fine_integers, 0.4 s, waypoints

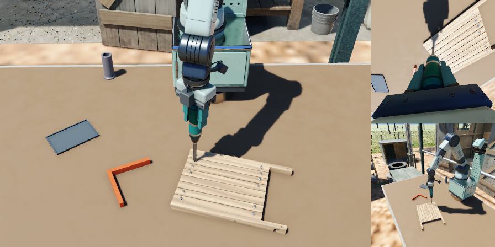R 390 -61 190, 0 0 -100, 65 76 0, 37. Camera 1209 -91 915, -74 0 -67, 1 100 0
39036,-6058,18969,-10932,-29448,68,3688

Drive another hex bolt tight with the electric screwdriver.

38932,-6063,18604,-10939,-29441,-13,0
